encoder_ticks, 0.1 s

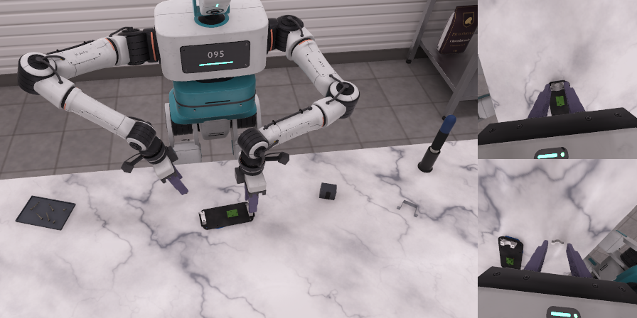R joints 114 49 -131 121 -72 50 133, 360 -150 798, -7 30 -95, -97 -25 0, 48. L joints 84 19 -87 88 84 -91 163, 474 52 810, 0 1 -100, 100 6 0, 34. Torso joints 275. Base. Camera 1164 -101 1821, -65 11 -76, 16 99 0
3351,2607,562,3426,1227,2619,3564,48,3002,2265,1056,3052,3004,1013,3899,34,275,0,0,2048

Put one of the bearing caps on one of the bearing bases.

3351,2607,562,3426,1227,2619,3564,48,2998,2262,1054,3047,3000,1016,3898,24,275,0,0,2048
